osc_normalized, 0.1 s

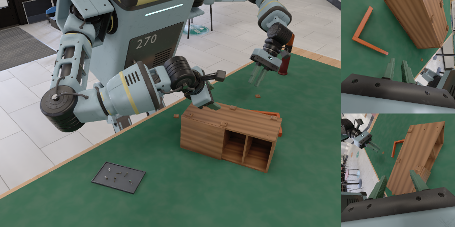R 437 -62 230, -1 74 -67, 77 -43 -48, 63. L 388 258 137, 0 -62 -78, -61 -62 49, 19. Base. Camera 945 -726 752, -59 56 -58, 69 72 -1

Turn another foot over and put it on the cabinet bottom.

[-0.101, 0.036, 0.026, -0.053, 0.005, 0.001, 0.16, -0.034, 0.101, -0.082, 0.143, -0.010, -0.024, 0.16, 0.000, 0.000, 0.000]
